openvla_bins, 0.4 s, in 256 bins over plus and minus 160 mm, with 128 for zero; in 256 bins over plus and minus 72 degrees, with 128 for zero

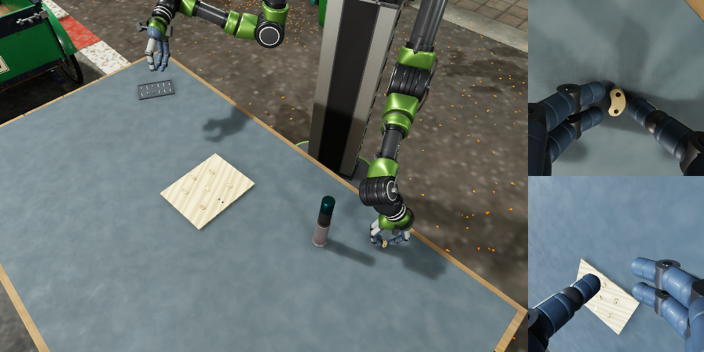R -360 -366 1237, -17 93 32, 23 -28 93, 25, tips 0 -21 145, 12 20 147, -12 20 147. L 359 190 1094, 1 63 78, 98 16 -14, 19, tips 0 19 146, 12 -17 147, -12 -17 147. Base. Camera 992, 0 -63 -78

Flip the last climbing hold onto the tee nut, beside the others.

128 128 128 128 128 128 51 128 128 128 128 128 128 128 128 128 128 129 129 128 128 128 38 128 126 128 128 130 128 128 129 127 128 128 128
